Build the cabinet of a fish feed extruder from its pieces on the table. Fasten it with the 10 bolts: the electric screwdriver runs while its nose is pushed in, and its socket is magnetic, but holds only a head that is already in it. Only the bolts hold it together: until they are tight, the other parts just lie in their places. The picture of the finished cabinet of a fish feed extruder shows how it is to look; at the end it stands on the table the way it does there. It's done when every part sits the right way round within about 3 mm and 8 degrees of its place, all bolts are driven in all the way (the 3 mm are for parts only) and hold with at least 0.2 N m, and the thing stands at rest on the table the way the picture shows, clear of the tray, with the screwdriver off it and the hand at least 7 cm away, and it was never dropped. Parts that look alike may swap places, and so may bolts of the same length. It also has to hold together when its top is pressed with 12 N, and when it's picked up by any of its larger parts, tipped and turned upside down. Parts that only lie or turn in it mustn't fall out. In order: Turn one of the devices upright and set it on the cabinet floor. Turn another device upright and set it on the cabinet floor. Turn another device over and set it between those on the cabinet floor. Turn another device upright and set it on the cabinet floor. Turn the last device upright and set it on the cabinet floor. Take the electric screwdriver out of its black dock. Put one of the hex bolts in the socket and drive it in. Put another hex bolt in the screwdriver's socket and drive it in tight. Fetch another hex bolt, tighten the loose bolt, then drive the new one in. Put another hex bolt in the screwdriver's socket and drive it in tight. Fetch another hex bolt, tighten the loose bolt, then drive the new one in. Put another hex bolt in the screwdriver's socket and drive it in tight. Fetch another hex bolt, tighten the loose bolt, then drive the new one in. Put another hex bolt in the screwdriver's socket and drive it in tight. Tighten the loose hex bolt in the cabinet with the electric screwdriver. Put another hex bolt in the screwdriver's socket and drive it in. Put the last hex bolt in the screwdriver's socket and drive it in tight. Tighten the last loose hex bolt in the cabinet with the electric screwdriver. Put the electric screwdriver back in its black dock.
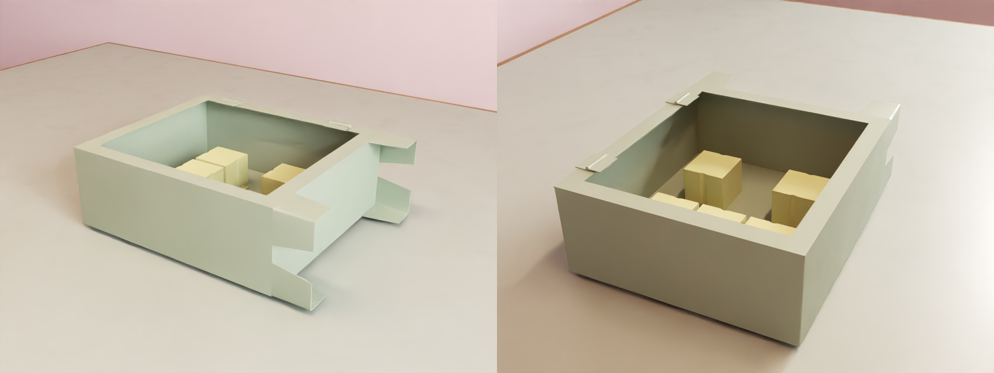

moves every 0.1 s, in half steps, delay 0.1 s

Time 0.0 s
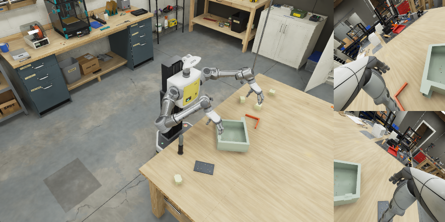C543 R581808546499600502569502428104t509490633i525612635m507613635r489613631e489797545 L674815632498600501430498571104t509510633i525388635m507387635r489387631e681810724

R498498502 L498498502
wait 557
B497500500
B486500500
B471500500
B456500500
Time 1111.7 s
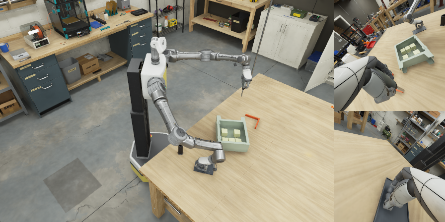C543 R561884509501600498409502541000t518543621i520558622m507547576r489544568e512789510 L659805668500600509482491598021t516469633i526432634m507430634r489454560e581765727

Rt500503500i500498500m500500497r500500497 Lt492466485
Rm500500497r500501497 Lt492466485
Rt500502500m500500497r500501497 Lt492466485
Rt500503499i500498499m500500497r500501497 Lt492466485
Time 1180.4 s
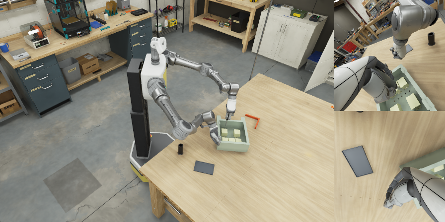C543 R596844539546531417512591540000t519545622i520556623m507548569r489546561e520772509 L613820590502600509512491599021t516469633i527433634m507430634r489454560e578775688

R506498606524500451500t500504498 L468482507500488500500t493466486
R502500606528500451500t500503498 L468480507500486500500t493466486
R496506604530498453500t499503498 L468480507500484500500t493466486
R492510606532498453500t499504499 L466480507500484500500t493466485
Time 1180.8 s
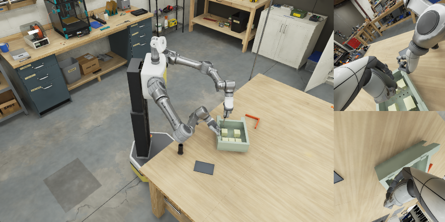C543 R598842561555529422541572556000t519545622i520556623m507548569r489546561e521785513 L607816591501600509503491600021t516469633i527433634m507430634r489454560e579774693

R486512603534498455500t499504499 L464480507500486500500t493466485
R480516603536496455500t499504499 L464480507500486502500t493466486
R474520603538494458500t500504499e474592537 L464478507500484502500t493466486
R472528597538494460500t500503499 L462478508500482500500t493466485e504494512
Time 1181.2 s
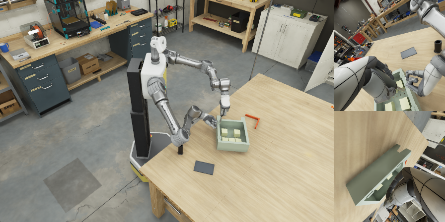C543 R595844583566529430558539571000t519545622i520556623m507548569r489546561e517803519 L600812592500600509492491599021t516469633i527433634m507430634r489454560e580774697

R470538589538494462500t500503498 L462478508500482500500t493466485
R471542575533492467500t500503498 L462476508500484500500t493466486
R474534559525492475500t500503499e471552527 L462478508500484500500t493466486
R482518541519494481500t500504499 L462478508500482500500t493466486
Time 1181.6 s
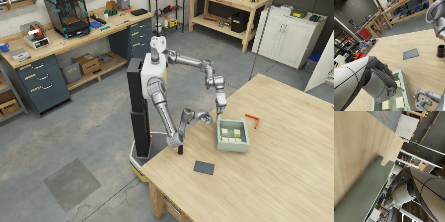C543 R590851600575528441561504579000t519545622i520556623m507548569r489546561e510820528 L593808593499600509479491597021t516468633i527433634m507430634r489454560e581774700

R489500524512498489500t500504499 L464482507500484500500t493466486
R496484512506498494500t500503499 L468490505500486500500t493466486
R498480506t500503499 L472506505500488500500t493466486
R498482504t500503499 L480522505t493466486
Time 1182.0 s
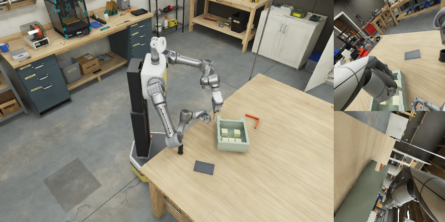C543 R588850605579527445559493580000t519545622i520556623m507548569r489546561e507825531 L586806593498600509468491594021t516468633i527433634m507430634r489454560e581774700

Rt500503499 L488532504500496500500t493466486
R498496502t500503499 L494532502t493466486
Rt500503499 L496526504t493466486
Rt500503499 L496516504t493466486
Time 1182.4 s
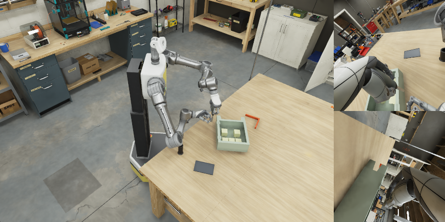C543 R588848605579527445559493580000t519545622i520556623m507548569r489546561e508824530 L584813594497600509465491593021t516468633i527433634m507430634r489454560e580779701

R498498502t500503499 L498504504500500500500t493466486
Rt500503499 Lt493466486
Rt500503499 Lt493466486
Rt500503499 Lt493466486
Rt500503499 Lt493466486
Rt500503499 Lt493466486
Rt500503499 Lt493466486
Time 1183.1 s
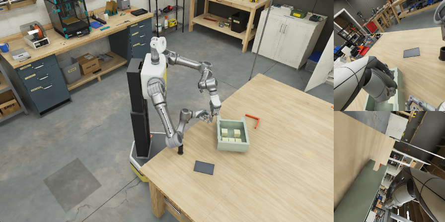C543 R588848605579527445559493580000t519545622i520556623m507548569r489546561e508824530 L584815594497600509465491593021t516468633i527433634m507430634r489454560e579780701

Rt500503499 Lt493466486
Rt500503499 Lt493466486
Rt500503499 Lt493466486
Rt500503499 Lt493466486
Rt500503499 Lt493466486
Rt500503499 Lt493466486
Rt500503499 Lt493466486
Rt500503499 Lt493466486
Rt500503499 Lt493466486
Rt500503499 Lt493466486
Rt500503499 Lt493466486
Rt500503499 Lt493466486
Rt500503499 Lt493466486
Rt500503499 Lt493466486
Rt500503499 Lt493466486m499518491
Rt500503499 Lt493466486
Rt500503499 Lt493466486
Rt500503499 Lt493466486m500518491
Rt500503499 Lt493466486
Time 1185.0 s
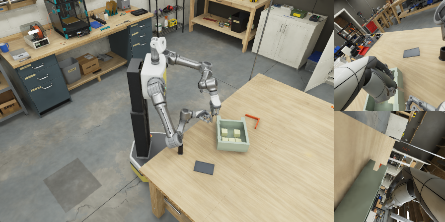C543 R588848605579527445559493580000t519545622i520556623m507548569r489546561e508824530 L584815594497600509465491593021t516468633i527433634m506430634r489454560e579780701

Rt500503499 Lt493466486
Rt500503499 Lt493466486
Rt500503499 Lt493466486
Rt500503499 Lt493466486
Rt500503499 Lt493466486
Rt500503499 Lt493466486
Rt500503499 Lt493466486
Rt500503499 Lt493466486
Rt500503499 Lt493466486
Rt500503499 Lt493466486
Rt500503499 Lt493466486
Rt500503499 Lt493466486
Rt500503499 Lt493466486
Lt493466486
Lt493466486
Lt493466486
Lt493466486
Lt493466486
Lt493466486
Lt493466486
Lt493466486
Lt493466486
Lt493466486
Lt493466486
Lt493466486
Lt493466486
Lt493466486
Lt493466486
Lt493466486
Lt493466486
Lt493466486
Lt493466486
Lt493466486
Lt493466486
Lt493466486
Lt493466486
Lt493466486
Lt493466486
Lt493466486
Lt493466486
Lt493466486
Lt493466486
Lt493466486
Lt493466486
Lt493466486
Lt493466486
Lt493466486
Lt493466486
Lt493466486
Lt493466486
Lt493466486
Lt493466486
Lt493466486
Lt493466486
Lt493466486
Lt493466486
Lt493466486
Lt493466486
Lt493466486
Lt493466486
Lt493466486
Lt493466486
Lt493466486
Lt493466486
Lt493466486
Lt493466486
Lt493466486
Lt493466486
Lt493466486
Lt493466486
Lt493466486
Lt493466486
Lt493466486
Lt493466486
Lt493466486
Lt493466486
Lt493466486
Lt493466486
Lt493466486
Lt493466486
Lt493466486
R496496494 L498496502500496500500t493466486
R495496484 L498496502500492500500t493466486
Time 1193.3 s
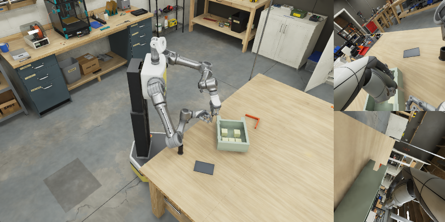C543 R588848605579527445559493581000t519545622i520556623m507548569r489546561e508824530 L584815594497600509465491593021t516469633i527433634m507430634r489454560e579780701

R495494474e495478476 L496496502500490500500t493466486
R493492466 L496496502500488500500t493466486
R493490464 Lt493466486
R493492468 Lt493466486
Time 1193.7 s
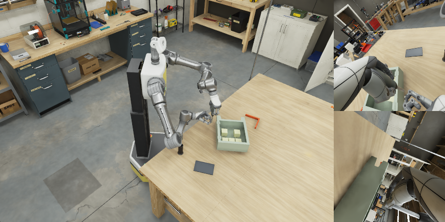C543 R587847599579527445559493581000t519545622i520556623m507548569r489546561e506820526 L584815594496600509458491590021t516469633i527433634m507430634r489454560e579781700

R495490478 Lt493466486
R498488490 Lt493466486
R500490498 Lt493466486
Lt493466486
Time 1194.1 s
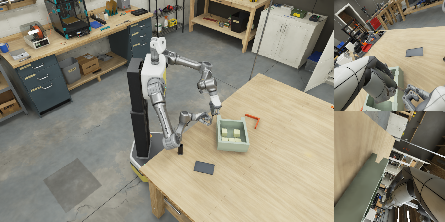C543 R587846595579527445559493581000t519545622i520556623m507548569r489546561e503817522 L584815594496600509458491590021t516469633i527433634m507430634r489454560e579781700

R498496502 Lt493466486
Lt493466486
Lt493466486
Lt493466486
Lt493466486
Lt493466486
Lt493466486
Lt493466486
Lt493466486
Lt493466486
Lt493466486
Lt493466486
Lt493466486
Lt493466486
Lt493466486
Lt493466486
Lt493466486
Lt493466486
Lt493466486
Lt493466486
Lt493466486
Lt493466486
Lt493466486m499519490
Lt493466486
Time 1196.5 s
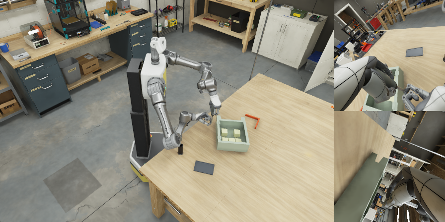C543 R587845594579527445559493580000t519545622i520556623m507548569r489546561e503816521 L584815594496600509458491590021t516469633i527433634m507430634r489454560e579781700

Lt493466486
Lt493466486
Lt493466486
Lt493466486
Lt493466486
Lt493466486
Lt493466486
Rt501503499 Lt493466486
Lt493466486
Lt493466486
Rt501503499 Lt493466486
Rt501503499 Lt493466486
Rt501503499 Lt493466486
Rt501503499 Lt493466486i497512496
Rt501503499 Lt493466486
Rt501503499 Lt493466486
Rt501503499 Lt493466486
Rt501503499 Lt493466486
Rt501503499 Lt493466486
R498496502t501503499 Lt493466486
R498494502t501503499 Lt493466486
R500492502t501503499 Lt493466486
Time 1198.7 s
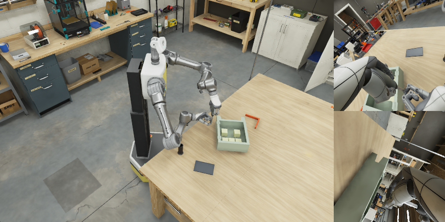C543 R587845594579527445559493581000t519545622i520556623m507548569r489546561e503816521 L584815594496600509458491590021t516469633i527433634m508430634r489454560e579781700

Rt501503499 Lt493466486
R498494504t501503499 Lt493466486
R496496506t501503499 Lt493466486
Rt501503499 Lt493466486
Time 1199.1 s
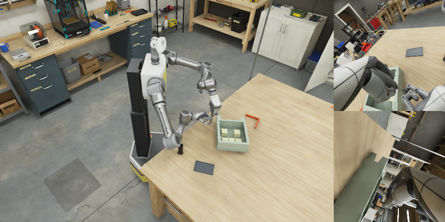C543 R587844595579527445559493580000t519545622i520556623m507548569r489546561e504816521 L584815594496600509458491590021t516469633i527433634m508430634r489454560e579781700

R496498502t501504499i500495498 Lt494466486
R496498498t501504499 Lt494466486
R498496498t501504499i501495497 Lt494466486
R500496500 Lt494466486
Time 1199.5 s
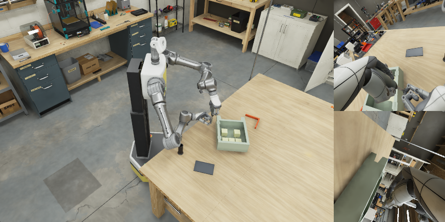C543 R587844594579527445559493581000t519545622i520556623m507548569r489546561e503816521 L584815594496600509458491590021t516469633i527433634m508430634r489454560e579781700

R502496502 Lt494467486
Lt494467486
R498498504 Lt494467486
R496498504 Lt494467486
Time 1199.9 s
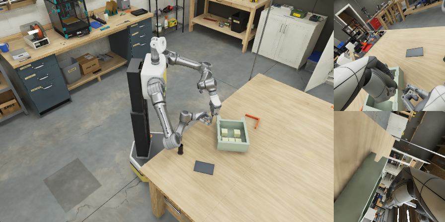C543 R587844594579527445559493580000t519545622i520556623m507548569r489546561e504816521 L584815594497600509458491590021t516469633i527433634m508430634r489454560e579781700

R494496504 Lt494466486
R496496502 L498496502500498500500t494466486
R498496500 Lt494466486
Ri501494497 Lt494466486
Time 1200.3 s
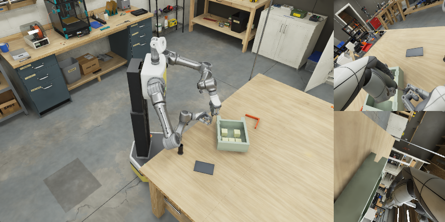C543 R587844594579527445559493581000t519545622i520556623m507548569r489546561e503816521 L584814594496600509457490590021t516469633i527433634m508430634r489454560e579781700

R502496502e510494500 Lt494467486
R502496504 Lt494467486
R500498506 Lt494466486
R496498506 Lt494466486
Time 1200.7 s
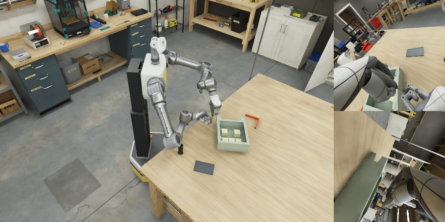C543 R587844595579527445559493581000t519545623i520556623m507548569r489546561e504816521 L584814594497600509457491590021t516469633i527433634m508430634r489454560e579781700

R494496504 L496496502t494466486
R494494500 Lt494466486
Lt494466486
R498496500 Lt494466486
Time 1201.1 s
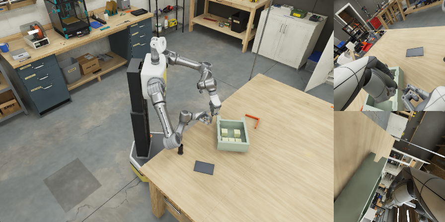C543 R587844595579527445559493581000t519545623i520556623m507548569r489546561e504816521 L584814594496600509457490590021t516469633i527433634m508430634r489453560e579781700

Lt494466486
R500496502 Lt494466486
Lt494466486
Lt494466486
Lt494466486
R498502504 Lt494466486
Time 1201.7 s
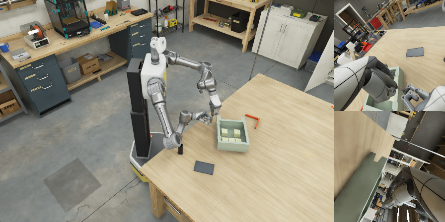C543 R587844594579527445559493580000t519545623i520556623m507548569r489546561e504816521 L584814594496600509457491590021t516469633i527433634m508430634r489453560e579781700

R496510504 Lt494466486
R496516502 Lt494466486
R496516502 Lt494466486
R498510502 Lt494466486
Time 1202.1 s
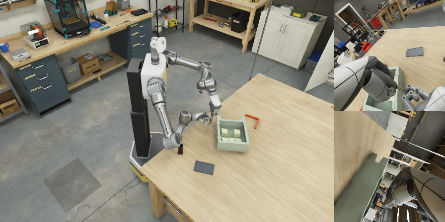C543 R587845595579527445559493580000t519545622i520556623m507548569r489546561e504816521 L584815594496600509457490590021t516469633i527433634m508430634r489453560e579781700

R498504502t501505498i501496499 Lt495466486
R498498502 Lt495466486
Ri501496498 Lt495466486
Ri500497498m500500501r500499501 Lt495466486
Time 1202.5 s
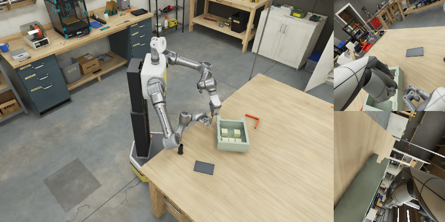C543 R586847595579527445559493580000t519546622i520555623m507548569r489546561e503817522 L584815594496600509457491590021t516469633i527433634m508430634r489453560e579781700

Rm500500502r500499502 Lt495466486
Ri500496498 Lt495466486
Rt501505498 Lt495466486
Rm499500500r500500499 Lt495466486i497511496
Rm500500499 Lt495466486
R498498504 Lt495466486
R500500508 Lt495467486
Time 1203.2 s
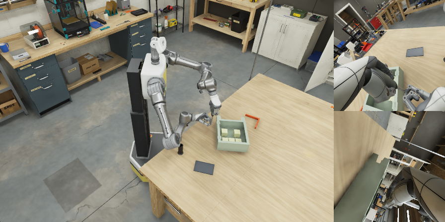C543 R587847595579527445559493580000t519546622i520555623m507548570r489545562e503817522 L584815594496600509457491590021t516469633i527433634m508430634r489453560e579781700

R501502514 Lt495467486
R503504526 Lt495466486
R505504534 Lt495466486
R504502538 Lt495466486
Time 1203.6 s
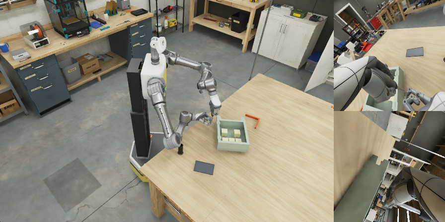C543 R587848598579527445559493581000t519546622i520555623m507548570r489545562e504819524 L584815594496600509457491590021t516469633i527433634m508430634r489453560e579781700

R503500536 Lt495467486
R499498530 Lt495467486
R497498520 Lt495466486
Lt495466486
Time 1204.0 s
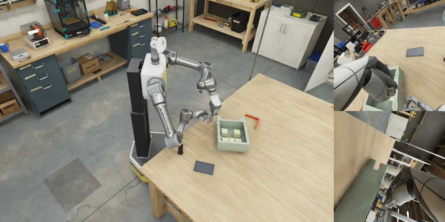C543 R588848604579527445559493580000t519546622i520555623m507548570r489545562e507824530 L584815594496600509457491590021t516469633i527433634m508430634r489453560e579781700

Lt495466486
Lt495467486
Lt495467486
Lt495466486
Lt495466486
Lt495466486
Lt495467486
Lt495467486
Lt495466486
Lt495466486
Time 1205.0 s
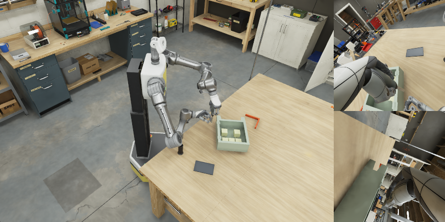C543 R588848605579527445559493581000t519546622i520555623m507548570r489545562e507824530 L584815594496600509457491590021t516469633i527433634m508430634r489453560e579781700

Lt495466486
Lt496467486
Lt496467486
Lt496467486
Lt496466486
Lt496466486
Lt496467486
Lt496467486
Lt496467486
Lt496466486m498520489
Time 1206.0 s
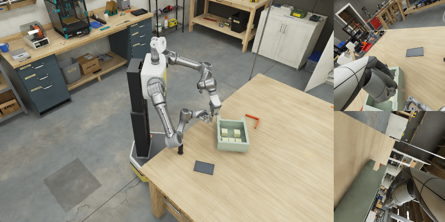C543 R588848605579527445559493580000t519546622i520555623m507548570r489545562e507824530 L584815594496600509457491590021t516469633i527433634m508430634r489453560e579781700

Lt496466486
Lt496467486
Lt496467486
Lt496467486
Lt496467486
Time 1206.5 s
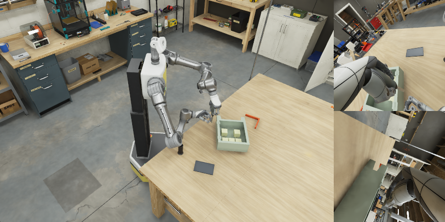C543 R588848605579527445559493580000t519546622i520555623m507548570r489545562e507824530 L584815594496600509457491590021t516469633i527433634m507430634r489454560e579781700

Lt496467486
Lt496467486
Lt496467486
Lt496467486
Lt496467486
Lt496467486
Lt496467486
Lt496467486
Lt496467486
Lt496467486
Lt496467486
Lt496467486
Lt496467486
Lt496467486
Lt496467486
Lt496467486
Lt496467486
Lt496467486
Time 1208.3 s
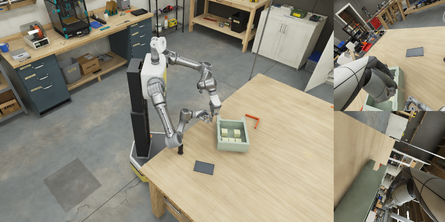C543 R588848605579527445559493580000t519546622i520555623m507548570r489545562e507824530 L584815594496600509457491590021t516469633i527433634m507430634r489454560e579781700

Lt496467486
Lt496467486
Lt496467486
Lt496467486
Lt496467486
Lt496467486
Lt496467486
Lt496467486
Lt496467486
Lt496467486
Lt496467486
Lt496467486
Lt496467486
Lt496467486
Lt496467486
Lt496467487
Lt495467487
Lt495467487
Lt495467486
Lt495467486
Lt495467486
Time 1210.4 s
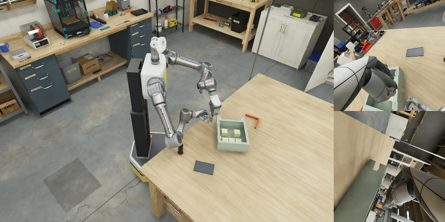C543 R588848605579527445559493580000t519546622i520555623m507548570r489545562e507824530 L584815594496600509457491590021t516469633i527433634m507430634r489454560e579781700

Lt495467487
Lt495467487
Lt495467487
Lt495467486
Lt495467486
Lt495467486
Lt495467487
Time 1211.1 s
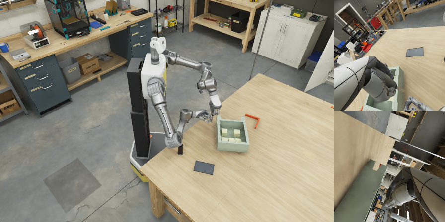C543 R588848605579527445559493580000t519546622i520555623m507548570r489545562e507824530 L584815594496600509457491590021t516469633i527433634m507430634r489454560e579781700

Lt495467487
Lt495467487
Lt495467486
Lt495467486
Lt495467486
Lt495467487
Lt495467487
Lt495467486
Lt495467486
Lt495467486
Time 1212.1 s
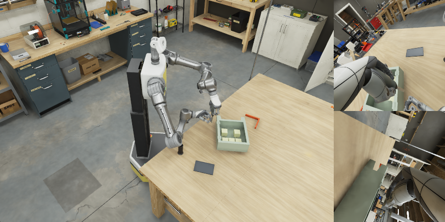C543 R588848605579527445559493580000t519546622i520555623m507548570r489545562e507824530 L584815594496600509457491590021t516469633i527433634m507430634r489454560e579781700

Lt495467487
Lt495467487
Lt495467486
Lt495467486
L504496506t495467486
L514498509t495467486i498511497
L529502515t495467486
L543506520t495467487
